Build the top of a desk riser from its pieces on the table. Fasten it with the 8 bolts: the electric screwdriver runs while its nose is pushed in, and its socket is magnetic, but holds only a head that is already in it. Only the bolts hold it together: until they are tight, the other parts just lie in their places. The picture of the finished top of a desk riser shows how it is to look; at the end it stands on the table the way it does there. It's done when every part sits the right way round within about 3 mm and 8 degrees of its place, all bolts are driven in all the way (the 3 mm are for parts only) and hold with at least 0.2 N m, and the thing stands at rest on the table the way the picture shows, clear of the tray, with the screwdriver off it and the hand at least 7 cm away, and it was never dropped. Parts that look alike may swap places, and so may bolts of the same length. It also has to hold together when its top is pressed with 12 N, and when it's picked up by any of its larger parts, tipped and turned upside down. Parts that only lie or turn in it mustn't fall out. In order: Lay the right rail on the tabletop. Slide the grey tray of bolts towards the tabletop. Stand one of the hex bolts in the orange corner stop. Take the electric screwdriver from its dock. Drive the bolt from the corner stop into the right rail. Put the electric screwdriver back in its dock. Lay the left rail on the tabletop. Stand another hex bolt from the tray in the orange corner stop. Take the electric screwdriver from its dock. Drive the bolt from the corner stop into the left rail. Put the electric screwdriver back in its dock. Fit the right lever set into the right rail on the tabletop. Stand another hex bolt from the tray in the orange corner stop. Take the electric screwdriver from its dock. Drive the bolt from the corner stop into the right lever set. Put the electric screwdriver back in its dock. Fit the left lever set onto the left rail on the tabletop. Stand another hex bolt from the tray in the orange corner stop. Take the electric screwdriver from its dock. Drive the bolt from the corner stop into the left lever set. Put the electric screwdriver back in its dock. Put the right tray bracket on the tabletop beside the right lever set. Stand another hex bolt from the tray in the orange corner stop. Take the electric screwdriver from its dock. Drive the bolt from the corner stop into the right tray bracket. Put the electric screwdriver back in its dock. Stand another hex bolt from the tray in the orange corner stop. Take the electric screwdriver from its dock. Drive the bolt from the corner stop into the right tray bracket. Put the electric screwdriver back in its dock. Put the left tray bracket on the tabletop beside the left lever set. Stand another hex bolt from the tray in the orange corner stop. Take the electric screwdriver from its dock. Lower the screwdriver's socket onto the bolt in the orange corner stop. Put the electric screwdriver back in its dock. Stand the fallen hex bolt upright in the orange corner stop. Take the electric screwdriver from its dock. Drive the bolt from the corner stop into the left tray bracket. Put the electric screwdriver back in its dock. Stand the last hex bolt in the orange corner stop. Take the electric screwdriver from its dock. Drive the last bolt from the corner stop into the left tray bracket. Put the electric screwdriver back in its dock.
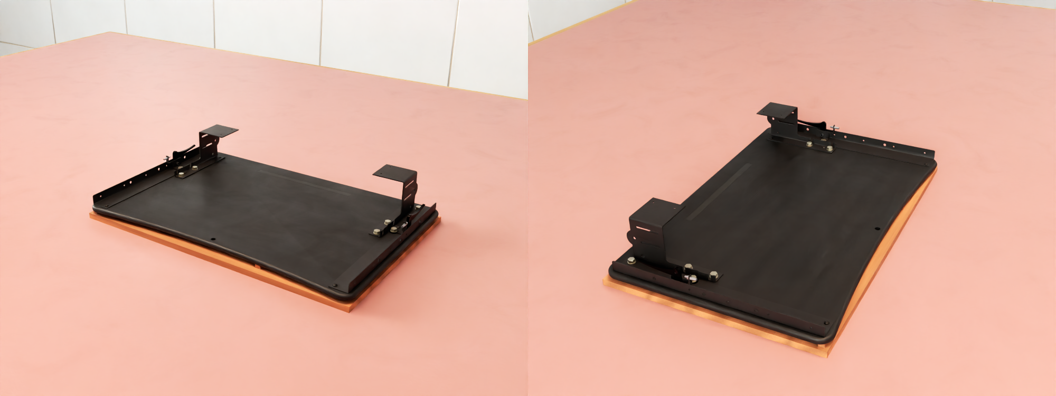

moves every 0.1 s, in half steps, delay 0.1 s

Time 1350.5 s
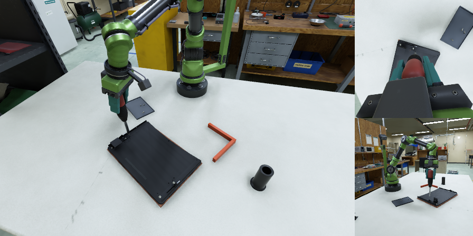C543 R448589360475596509529499596041e512514412

hold
hold
hold
hold
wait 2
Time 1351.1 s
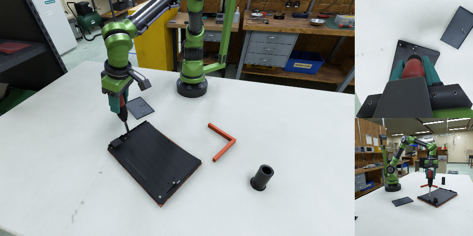C543 R448589360475596509529499596041e512514412

hold
hold
hold
hold
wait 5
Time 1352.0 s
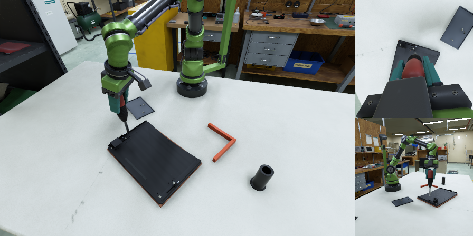C543 R448589360475596509529499596041e512514412

hold
hold
hold
hold
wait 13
